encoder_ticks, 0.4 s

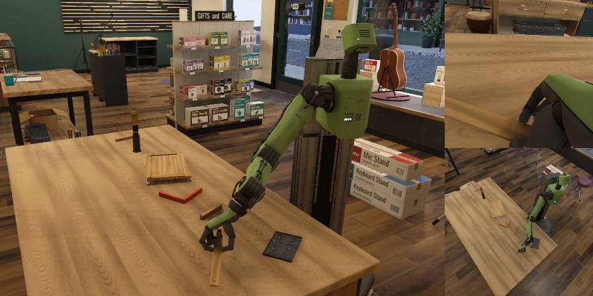R joints 32 42 58 -69 94, 562 -639 43, 42 -9 -90, -19 -98 0, 12, tips 17 27 107, 17 64 108, 6 45 63, -10 43 56. Torso joints 620. Base. Camera 1549 -809 750, -92 17 -34, 18 98 1
2411,2529,2705,1266,3112,12,17,27,107,17,64,108,6,45,63,-10,43,56,620,0,0,2048

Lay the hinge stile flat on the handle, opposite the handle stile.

2313,2548,2953,1060,3207,0,17,31,105,19,56,105,6,44,63,-11,42,56,620,0,0,2048
